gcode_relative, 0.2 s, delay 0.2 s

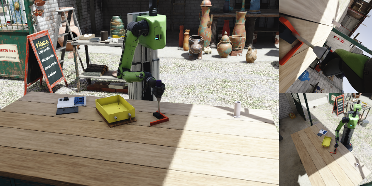R 568 -305 933, 77 -63 -12, 62 78 -12, 0, tips 36 63 103, 20 35 71, 5 34 71, -9 30 66. Base. Camera 1937 -1207 1590, -81 46 -37, 50 86 -3

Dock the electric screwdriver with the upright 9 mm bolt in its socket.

G91 G1 X-0.2 Y-0.5 Z8.3
